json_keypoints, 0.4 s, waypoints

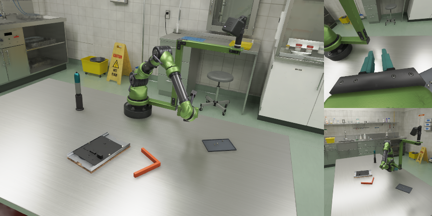R 105 329 144, -88 -26 -41, -29 96 -1, 24. Camera 1200 601 703, -84 -31 -44, -38 92 7
{"arm": {"points": [209.9, 360.4, 192.3, 111.1, 307.8, 143.7, 98.6, 350.1, 143.4]}}

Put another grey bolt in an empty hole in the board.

{"arm": {"points": [183.2, 435.9, 156.5, 73.9, 432.8, 102.3, 81.6, 476.3, 102.3]}}
